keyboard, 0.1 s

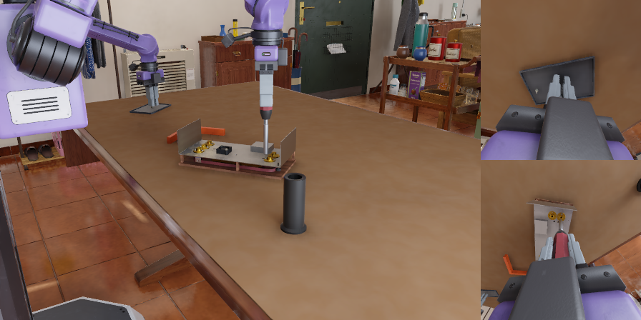R 56 216 973, 0 100 0, -7 0 -100, 28. L -343 367 1630, 2 100 -3, -69 0 -72, 8. Base. Camera 1155, -1 35 94, 100 2 0

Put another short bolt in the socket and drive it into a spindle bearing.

R> x28 L> f1
